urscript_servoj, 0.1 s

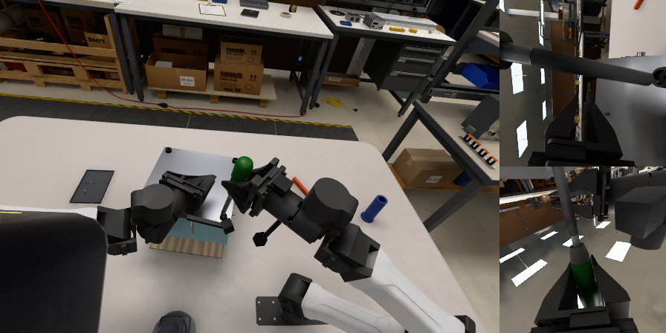R joints 54 -62 132 13 92 -1, 211 -107 1110, 62 78 11, -78 62 -1, 29. L joints 73 -13 132 -20 142 88, 283 -64 1024, 93 -35 -9, -3 17 -98, 14. Camera -126 -86 1497, 70 -11 -71, -4 -99 12
servoj([0.9392, -1.0813, 2.3102, 0.2335, 1.6113, -0.0167]) # right
rq_move(156) # right
servoj([1.2767, -0.2336, 2.3052, -0.3517, 2.4866, 1.5387]) # left
rq_move(206) # left

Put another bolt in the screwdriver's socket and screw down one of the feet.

servoj([0.9426, -1.0905, 2.3217, 0.2314, 1.6162, -0.0173]) # right
rq_move(190) # right
